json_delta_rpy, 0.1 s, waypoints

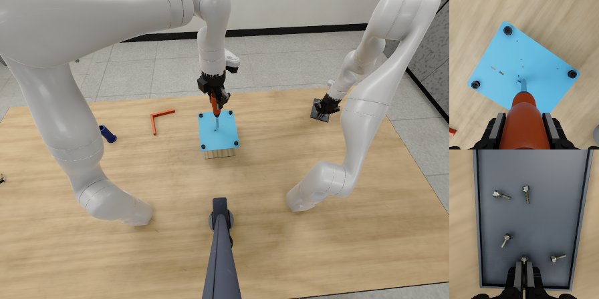R 493 -575 28, 0 0 -100, -41 -91 -1, 2. L 380 -14 297, 1 -2 -100, -81 -58 1, 37. Camera -96 -5 807, 47 -4 -88, -8 -100 0

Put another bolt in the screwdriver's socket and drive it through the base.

{"right": {"position": {"x": 0.2, "y": 0.2, "z": -0.6}, "rotation": {"roll": 0.0, "pitch": 0.0, "yaw": 0.1}, "grip": 0.00}, "left": {"position": {"x": 0.3, "y": 0.5, "z": -6.3}, "rotation": {"roll": 0.1, "pitch": -0.2, "yaw": -0.2}, "grip": 0.00}}
